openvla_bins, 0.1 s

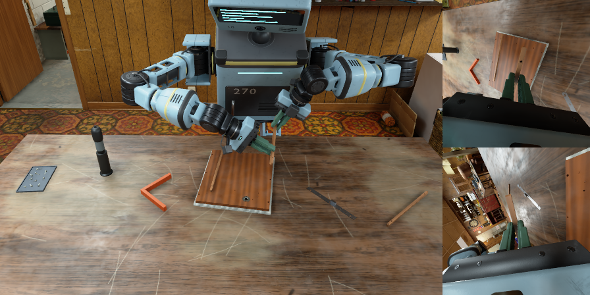R 156 6 1100, 87 47 18, -47 62 63, 9. L 193 -79 1199, -46 63 62, 87 46 18, 9. Base. Camera 1587, 0 -83 -56

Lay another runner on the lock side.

128 128 128 128 128 128 1 128 128 128 128 128 128 0 128 128 128
